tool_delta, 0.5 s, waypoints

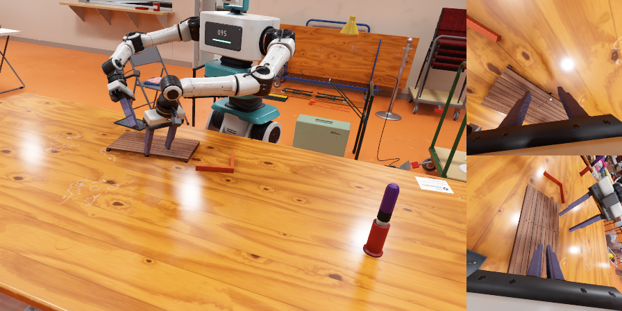R -352 497 1229, 44 71 -55, -19 -53 -83, 10. L -232 520 1081, -24 93 28, -76 0 -65, 71. Base. Camera 570, 3 44 90, 100 -7 0

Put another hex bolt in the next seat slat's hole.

R469456452526484451500 L500500500 B500500500
